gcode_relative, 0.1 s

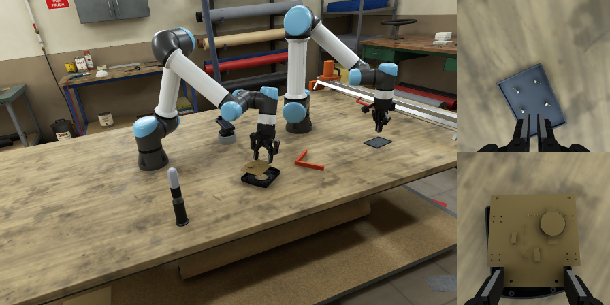R 412 24 80, 17 -24 -96, -87 -48 -4, 65. L 419 643 87, -1 0 -100, -97 26 1, 8. Camera 1444 -449 684, -85 27 -45, 34 94 -9

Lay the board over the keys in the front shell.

T1 G91 G1 X-1.0 Y5.7 Z-6.0 A-0.4 B0.4 C1.8 S55.8
T2 G91 G1 X0.0 Y-0.1 Z0.0 A0.0 B0.0 C0.0 S9.0
